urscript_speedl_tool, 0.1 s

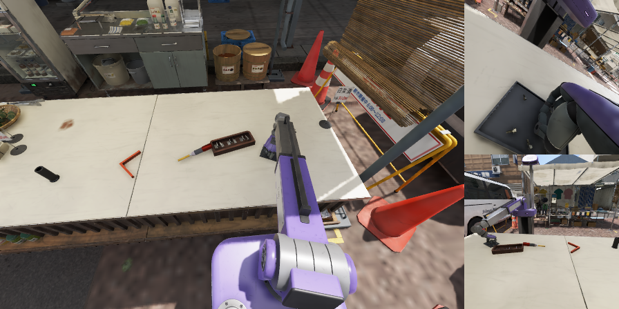R 241 897 641, 0 100 0, -46 0 -89, 0, tips 18 42 102, 20 53 102, 7 32 71, -8 28 65, -17 31 56. Base. Head -5 54. Camera 1653, 0 81 59, 100 0 0

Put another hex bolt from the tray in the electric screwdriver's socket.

speedl(in_tool([-0.002, -0.002, -0.028, 0.00, 0.00, 0.00]), a=5)
rq_move(255)
set_thumb([0.000, 0.000, 0.000])
set_index([0.000, 0.000, 0.000])
set_middle([0.000, 0.000, 0.000])
set_ring([0.001, 0.010, -0.007])
set_little([0.000, 0.000, 0.000])
set_base([0.000, 0.000, 0.00])
set_head([0.00, 0.00])
